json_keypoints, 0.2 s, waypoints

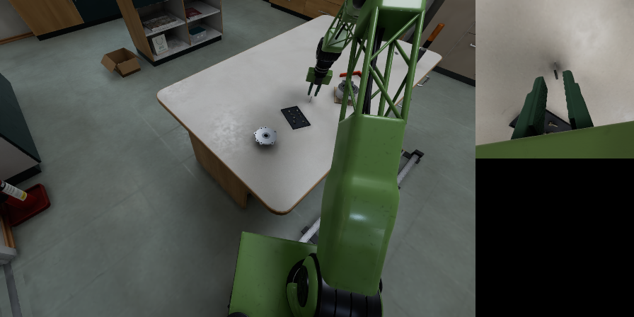R 959 -30 44, 2 0 -100, -11 -99 0, 24. Base. Head 10 55. Camera 11 207 724, 57 10 -82, 17 -98 0
{"arm": {"points": [956.5, -29.8, 164.4, 961.2, -7.8, 44.5, 956.5, -51.5, 44.3]}, "base": [0.0, 0.0, 0.000], "head": [0.174, 0.959]}

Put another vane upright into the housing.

{"arm": {"points": [957.8, -30.1, 159.4, 961.9, -7.9, 39.5, 955.9, -51.4, 39.3]}}
